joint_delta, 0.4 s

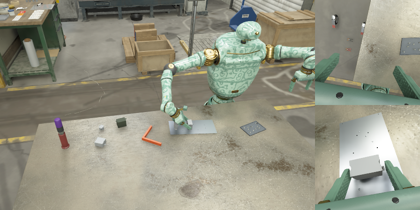R joints 78 81 -93 71 -63 87 -136, 441 -475 36, 9 70 -71, 99 -14 -1, 68. L joints 122 44 -90 99 150 -126 101, 513 216 279, 0 0 -100, 0 -100 0, 110. Torso joints 228. Base. Camera 1588 -934 1090, -79 17 -59, 20 98 1

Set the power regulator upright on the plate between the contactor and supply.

R504501502503495502506500 B500500500
